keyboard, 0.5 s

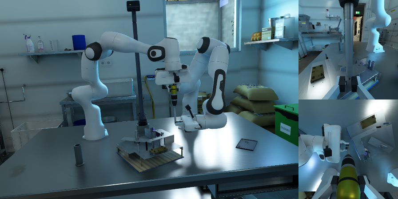R 127 203 1232, 1 100 -2, -100 1 -10, 35. L 138 406 1230, -100 -1 -1, -1 0 100, 11. Camera 572, -1 20 98, 100 6 0

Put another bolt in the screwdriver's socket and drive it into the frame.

R> d1 r27 x10
